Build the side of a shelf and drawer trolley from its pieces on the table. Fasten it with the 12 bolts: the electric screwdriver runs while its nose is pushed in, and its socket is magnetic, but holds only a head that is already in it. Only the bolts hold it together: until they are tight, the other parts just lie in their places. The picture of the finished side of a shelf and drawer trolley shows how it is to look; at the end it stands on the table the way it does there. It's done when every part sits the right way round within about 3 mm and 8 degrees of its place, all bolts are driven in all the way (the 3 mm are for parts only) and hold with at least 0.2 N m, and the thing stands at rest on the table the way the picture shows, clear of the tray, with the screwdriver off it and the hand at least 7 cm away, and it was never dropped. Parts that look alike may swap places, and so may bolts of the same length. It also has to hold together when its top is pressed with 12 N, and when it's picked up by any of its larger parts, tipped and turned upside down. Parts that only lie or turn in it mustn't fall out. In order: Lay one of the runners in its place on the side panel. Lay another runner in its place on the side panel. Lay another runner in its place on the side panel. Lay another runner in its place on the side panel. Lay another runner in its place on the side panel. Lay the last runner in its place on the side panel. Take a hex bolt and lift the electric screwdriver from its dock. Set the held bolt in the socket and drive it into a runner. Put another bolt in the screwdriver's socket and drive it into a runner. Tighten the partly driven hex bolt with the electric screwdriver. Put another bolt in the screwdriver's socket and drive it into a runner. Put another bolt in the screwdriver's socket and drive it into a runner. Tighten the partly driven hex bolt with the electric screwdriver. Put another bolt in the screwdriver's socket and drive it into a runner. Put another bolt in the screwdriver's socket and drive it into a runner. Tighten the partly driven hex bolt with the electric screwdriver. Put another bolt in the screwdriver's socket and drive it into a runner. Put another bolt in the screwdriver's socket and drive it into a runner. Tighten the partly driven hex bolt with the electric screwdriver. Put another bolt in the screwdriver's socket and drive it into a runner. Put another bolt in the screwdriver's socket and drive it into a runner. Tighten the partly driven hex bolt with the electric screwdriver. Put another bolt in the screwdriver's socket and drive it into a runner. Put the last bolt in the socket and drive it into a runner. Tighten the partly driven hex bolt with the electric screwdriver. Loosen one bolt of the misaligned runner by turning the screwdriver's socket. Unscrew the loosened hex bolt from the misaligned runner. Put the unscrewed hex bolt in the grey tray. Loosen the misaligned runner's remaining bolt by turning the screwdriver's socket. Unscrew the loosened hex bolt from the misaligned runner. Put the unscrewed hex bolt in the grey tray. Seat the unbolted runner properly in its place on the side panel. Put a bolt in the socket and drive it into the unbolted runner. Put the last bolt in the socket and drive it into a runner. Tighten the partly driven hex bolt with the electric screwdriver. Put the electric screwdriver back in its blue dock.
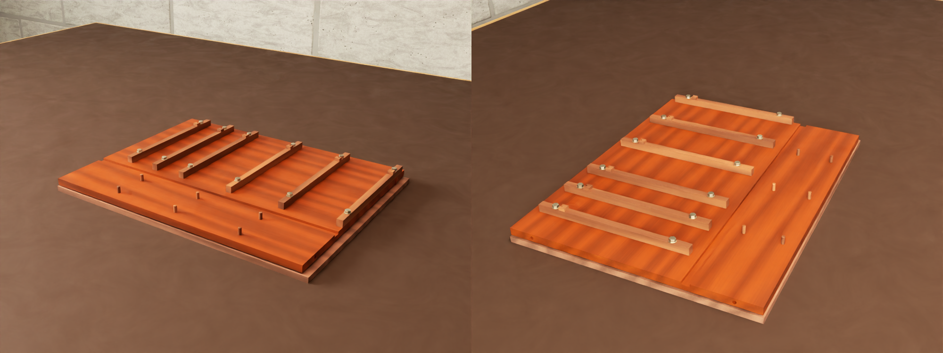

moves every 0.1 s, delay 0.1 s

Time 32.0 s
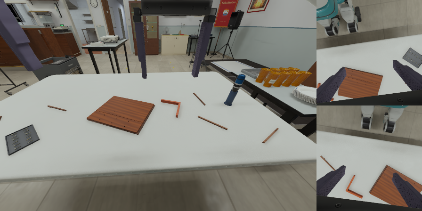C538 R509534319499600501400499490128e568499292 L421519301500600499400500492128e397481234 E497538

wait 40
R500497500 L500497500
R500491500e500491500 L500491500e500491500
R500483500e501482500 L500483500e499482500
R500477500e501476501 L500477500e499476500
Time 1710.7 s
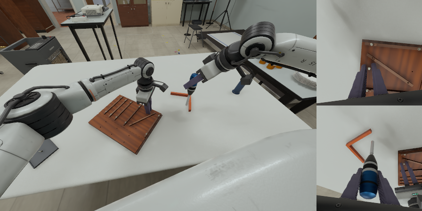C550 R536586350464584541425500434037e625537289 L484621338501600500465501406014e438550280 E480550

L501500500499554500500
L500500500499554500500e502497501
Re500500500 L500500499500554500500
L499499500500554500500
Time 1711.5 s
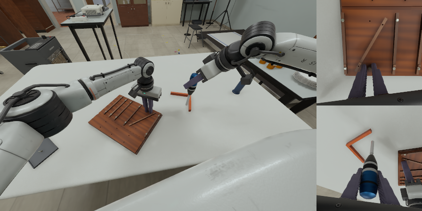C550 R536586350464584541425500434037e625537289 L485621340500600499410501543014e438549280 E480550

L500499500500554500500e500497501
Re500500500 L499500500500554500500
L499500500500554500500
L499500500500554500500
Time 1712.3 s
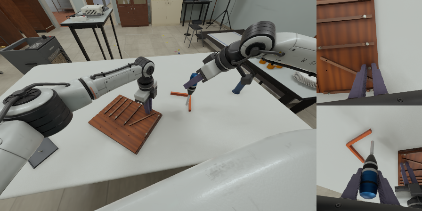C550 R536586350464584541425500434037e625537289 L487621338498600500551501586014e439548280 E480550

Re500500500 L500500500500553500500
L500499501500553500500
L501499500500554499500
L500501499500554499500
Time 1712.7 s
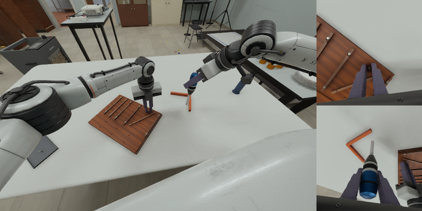C550 R536586350464584541425500434037e625537289 L486621338499600501598501521014e439546281 E480550

L499500500500539500500
L500499500500517500500
L501499500500504500500
L500500500500500500486
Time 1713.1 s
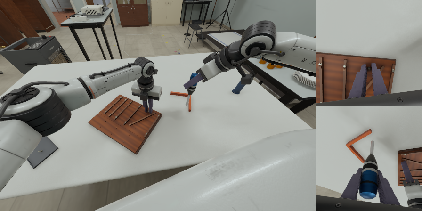C550 R536586350464584541425500434037e625537289 L486621337500600501597501475014e438547281 E480550

hold
hold
hold
hold
L500500500500486500500
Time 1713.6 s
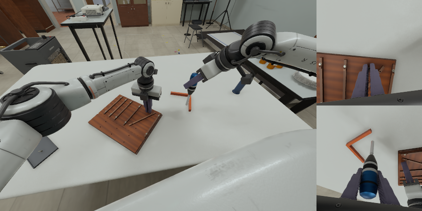C550 R536586350464584541425500434037e625537289 L486621337500600501597501475006e438547281 E480550

L500500500500464500500
L500500500500450500500e500499500
L500500499500446500500
L500500499500446500500
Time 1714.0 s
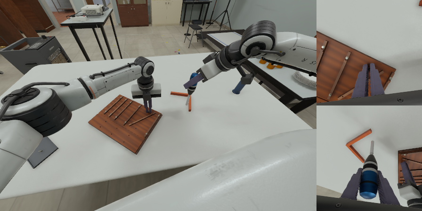C550 R536586350464584541425500434037e625537289 L486621338499600501598500521006e439547281 E480550

L500500499500446500500
L500500500500446500500e502499500
L500500500500447500500
L500500500500446500500
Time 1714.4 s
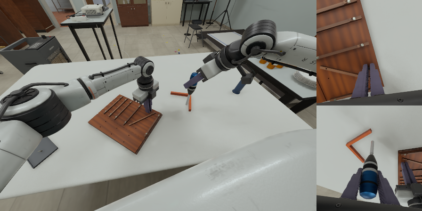C550 R536586350464584541425500434037e625537289 L487621339499600500550500587006e438548280 E480550

L500500499500446500500e500500501
L500500499500446500500
L501500499499446500500
L501500500499446500500e501500501
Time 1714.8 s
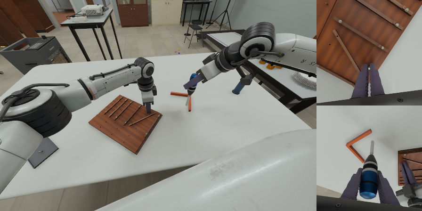C550 R536586350464584541425500434037e625537289 L486621340499600500470500595006e438548280 E480550

Re500501500 L501500500500446500500
L500500500500447500500
L500500500500447499500
L500500500500446500500
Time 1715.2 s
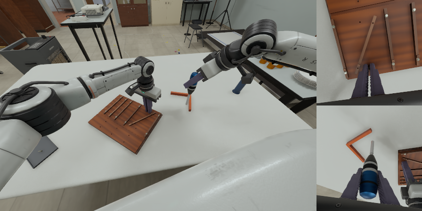C550 R536586350464584541425500434037e625537289 L485621340500600499409500542006e439547280 E480550

L500500500500446500500
L500500500500446500500
L500501500500446500500
L500501500500446500500e498500500
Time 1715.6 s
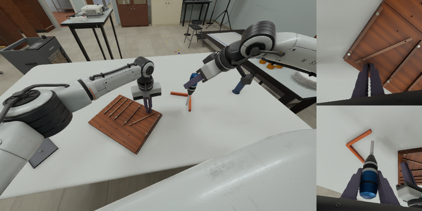C550 R536586350464584541425500434037e625537289 L484621339501600499408500462006e438549280 E480550

Re500500500 L500501500501446500500
L500501500500446500500
L500501500500446500500
L500501500501446500500
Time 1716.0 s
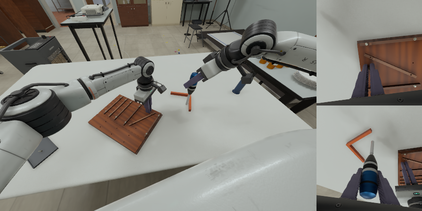C550 R536586350464584541425500434037e625537289 L484621338501600500466500406006e438548280 E480550

L499501500501447500515
L499501500500461499508
L500501500500483500500
L500501500500496500500
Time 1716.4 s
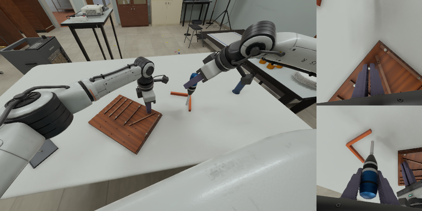C550 R536586350464584541425500434037e625537289 L484621337501600501538501408006e438550280 E480550

hold
hold
hold
hold
hold
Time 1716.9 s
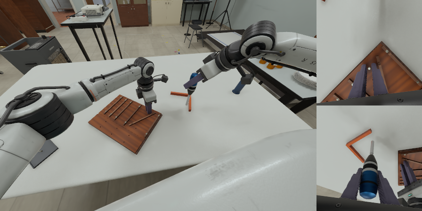C550 R536586350464584541425500434037e625537289 L484621337501600501541500409014e438550280 E480550

hold
L500500500500504500500
L500500500500523500500
L500500499500543500500e499496501
L500500499500552500500
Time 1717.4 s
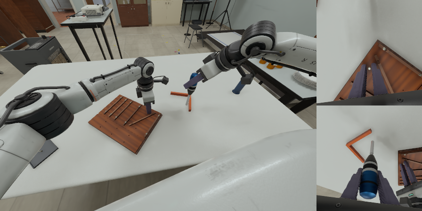C550 R536586350464584541425500434037e625537289 L484621337501600501518500402014e438550280 E480550

L500499500500554500500
L500499500500554500500
L500500500500554500500
L500500500500554500500e502496501
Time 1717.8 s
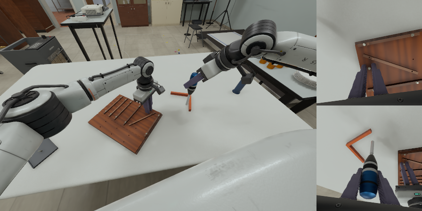C550 R536585350464584541425500434037e625537289 L484621339501600500440501420014e438549280 E480550

L500500500500554500500
L500500500500554500500
L500500500500554500500
L500499500500554500500
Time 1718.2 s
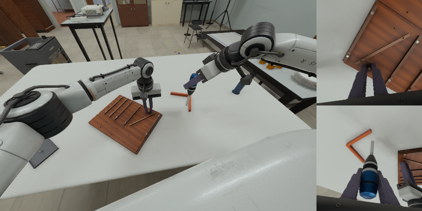C550 R536586350464584541425500434037e625537289 L484622340501600499400501491014e438549280 E480550

L500500500500553501500e501496501
Re500502500 L500500500500553501500
L500499500500554500500
L500499500500554499500
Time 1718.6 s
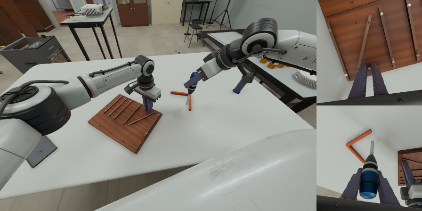C550 R536585350464583541425500434037e625537289 L486620340499600499426500567014e439547280 E480550

L499501499500554500500
L499500500500554500500
L500500500500554500500
L500500500500554500500e500498500
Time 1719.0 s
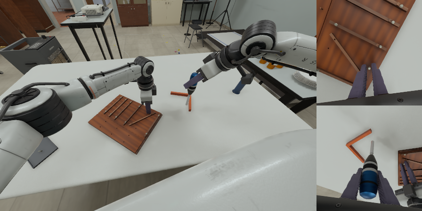C550 R536586350464584541425500434037e625537289 L486621339499600499499501600014e439548280 E480550

L500500500500554500500
L500500500500553500500
L500499500501553500500
L500500500500554500500e499497500
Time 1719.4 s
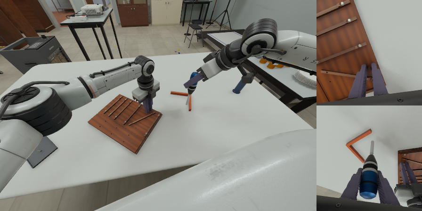C550 R536585350464584541425500434037e625536289 L487620338499600500573501568014e439547281 E480550

Re500497500 L500500500500554500500
L501499500500554500500
L500500499500550500500
L500501500500531500500
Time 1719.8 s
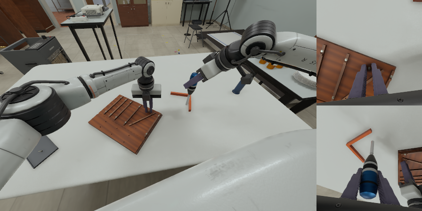C550 R536586350464584541425500434037e625537289 L486621337499600501600501493014e439546281 E480550

hold
L500500500500501500500
L500500500500500500486
hold
hold
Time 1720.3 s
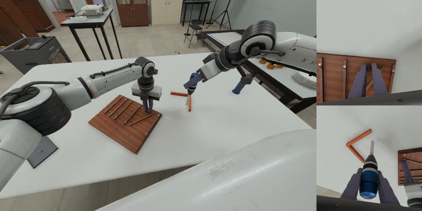C550 R536586350464584541425500434037e625537289 L486621337499600501597501475014e439547281 E480550

hold
hold
hold
L500499499500496500500
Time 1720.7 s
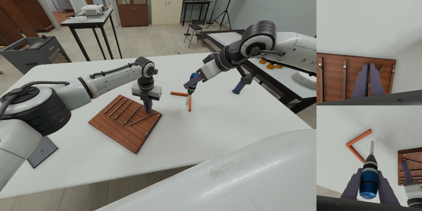C550 R536586350464584541425500434037e625537289 L486621337499600501597501475006e439547281 E480550

L500499499500477500500
L500499500500457499500
L500499500500448499500
L500500500500446500500e502498500
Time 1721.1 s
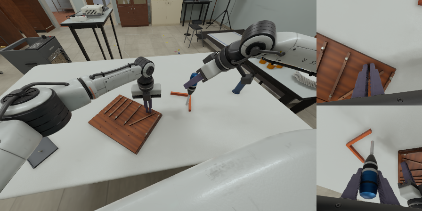C550 R536586350464584541425500434037e625537289 L486621338499600501598500519006e438547280 E480550

L500500500500446500500
L500499500500446500500
L500499500500446500500
L501499500500446500500e500499501
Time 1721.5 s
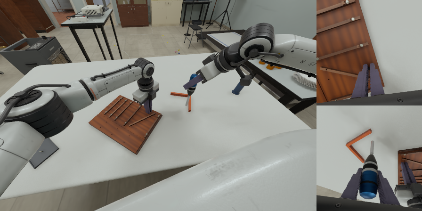C550 R536587350464584541425500434037e625537289 L487622339499600500552501586006e439549280 E480550

L501499500500446500500
L501499500500447500500
L501500500500447500500e500499500
Re500497500 L501500500501446500500
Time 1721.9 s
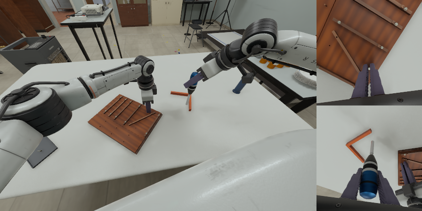C550 R536585350464584541425500434037e625536289 L486620340499600499472501596006e439547280 E480550

L501500500500446500500
L501500500500446499500
L500500500500446499500
L500500500500446500500
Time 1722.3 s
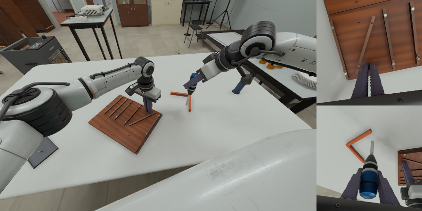C550 R536586350464584541425500434037e625537289 L485621340500600499410500544006e439547281 E480550

L500500500500446500500
L500500499501446500500
L500500500501446500500e497499500
L500500500500446500500
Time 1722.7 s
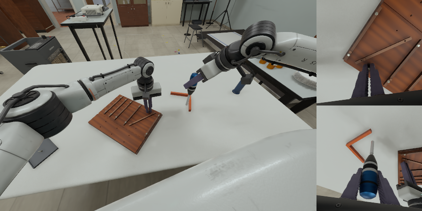C550 R536586350464584541425500434037e625537289 L484621339501600500407500463006e438549280 E480550

L500500500499446500500
L500500500500447500500
L499500500501447500500e498499500
L499500499500446500500
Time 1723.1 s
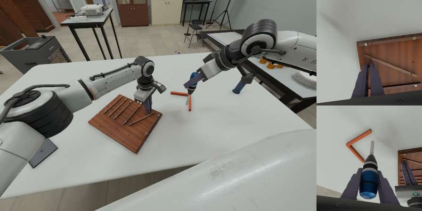C550 R536585350464584541425500434037e625537289 L484621338501600500464500407006e438549280 E480550

L499500499500446500500
L500500499500450500515
L500500499500469500508
L500500499500489500500
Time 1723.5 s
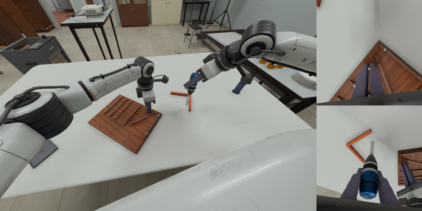C550 R536586350464584541425500434037e625537289 L485621337501600501538501407006e438550280 E480550

hold
hold
hold
L500499500
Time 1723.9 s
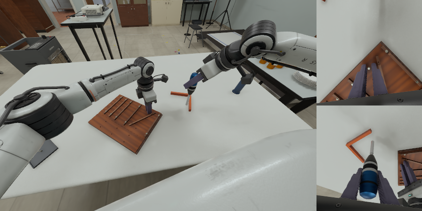C550 R536586350464584541425500434037e625537289 L485621337501600501542501409014e438550280 E480550

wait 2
L500500500
hold
L500500500500503500500e501496501
L500500500500521500500
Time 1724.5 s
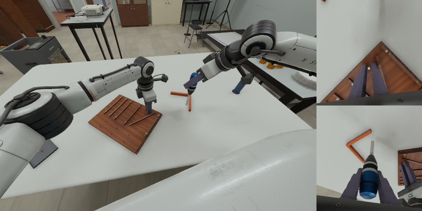C550 R536586350464584541425500434037e625537289 L484621337501600501541501409014e438550280 E480550

L500500500500542500500
L500500499500552500500
L500500499500554500500e500497501
L500500500500554500500
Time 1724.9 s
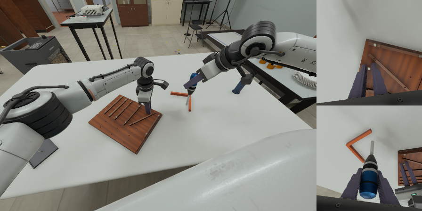C550 R536586350464584541425500434037e625537289 L484621338501600500479501402014e438550280 E480550

L500500500500553500500
L500500500500553500500
L499500500500554500500
L500500500500554500500e502496501
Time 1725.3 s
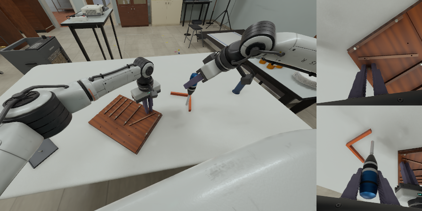C550 R536586350464584541425500434037e625537289 L484621339501600500414501449014e438549280 E480550

L500500500500554501500
L500499500500554501500
L500500500500554500500
L500500500500554500500
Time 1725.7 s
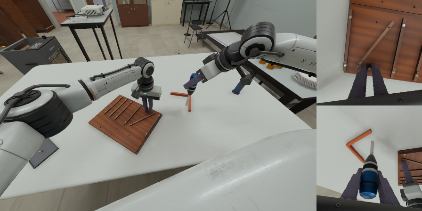C550 R536586350464584541425500434037e625537289 L485622340500600499404500529014e438549280 E480550

L500500500500554500500e500497501
L500500500500554500500
L499499501500554500500
L499499500500554500500
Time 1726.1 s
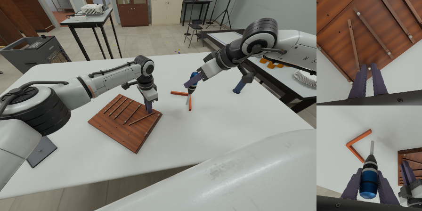C550 R536585350464584541425500434037e625536289 L486620340499600499457501591014e438547280 E480550

L500501499500553500500e501497500
L500501500500553500500
L500500500500554500500
L500500500500554500500
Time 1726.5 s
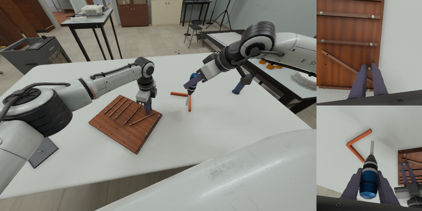C550 R536586350464584541425500434037e625537289 L487622339499600500538501593014e439548281 E480550

L500499500500554500500
L500500500500554500500e499497501
Re500501500 L501500500500554500500
L500499500500554500500
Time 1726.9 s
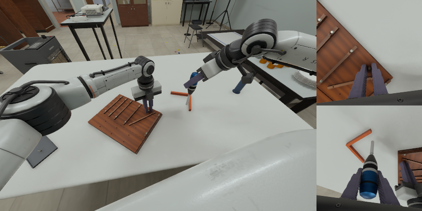C550 R536585350464584541425500434037e625536289 L486620338499600501594501535014e439546281 E480550

L500499500500551499500
L500501500500533499500
L500500500500512500500
hold
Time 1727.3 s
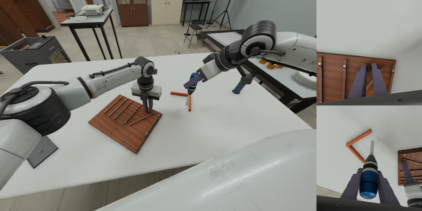C550 R536586350464584541425500434037e625537289 L486621337500600501597500475014e438547280 E480550

L500500500500500500486
hold
hold
hold
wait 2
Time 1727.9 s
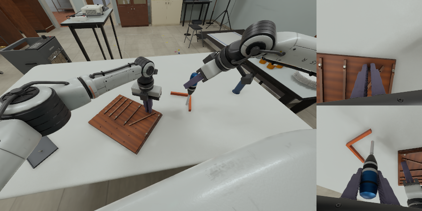C550 R536586350464584541425500434037e625537289 L486621337500600501597500474006e439547281 E480550

L500499500500497500500
L500499500500479500500
L500499500500458500500
L500500500500448500500
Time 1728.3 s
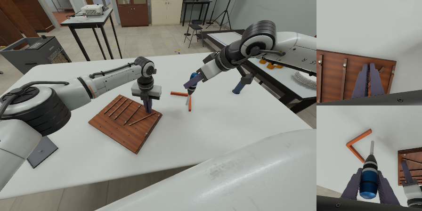C550 R536586350464584541425500434037e625537289 L486621337500600501599500488006e439547280 E480550

L500500500500446500500e500498500
L500500500500446501500
L500500500500446501500
L500500499500446500500
